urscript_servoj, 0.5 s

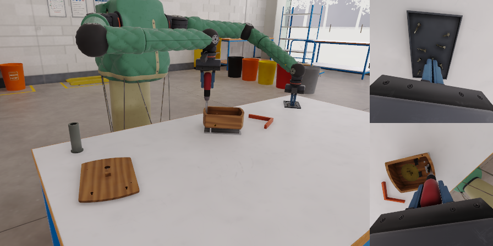R joints 86 24 -90 116 -95 90 -49, 609 81 212, 0 0 -100, -64 -77 0, 35. L joints 80 85 -105 91 -92 65 127, 608 775 15, 0 0 -100, 86 52 0, 2. Torso joints 677. Camera 1578 -705 477, -78 53 -34, 56 83 1
servoj([1.4964, 0.4113, -1.5729, 2.0170, -1.6583, 1.5682, -0.8482]) # right
rq_move(173) # right
servoj([1.3908, 1.4860, -1.8250, 1.5818, -1.5974, 1.1300, 2.2194]) # left
rq_move(251) # left
set_torso([0.677])

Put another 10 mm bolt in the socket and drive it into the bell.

servoj([1.4910, 0.4112, -1.5773, 2.0138, -1.6624, 1.5660, -0.8508]) # right
rq_move(253) # right
servoj([1.4107, 1.5330, -1.7801, 1.6915, -1.6340, 1.1423, 2.1242]) # left
rq_move(255) # left
